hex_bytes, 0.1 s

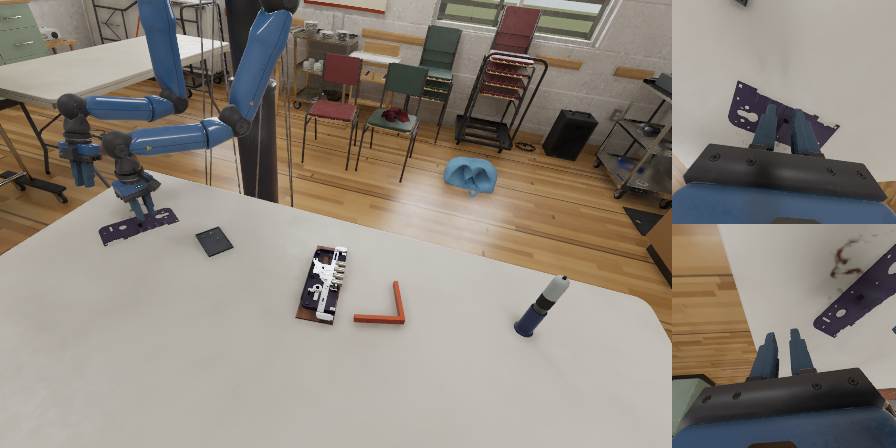R -737 611 862, -4 94 -34, 99 0 -12, 20. L -527 649 778, 1 100 0, -59 1 -81, 24. Base. Camera 724, 5 64 77, 100 -8 0

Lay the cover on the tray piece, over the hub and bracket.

800800800800800800C9875282C8058058078D7BFA800800800
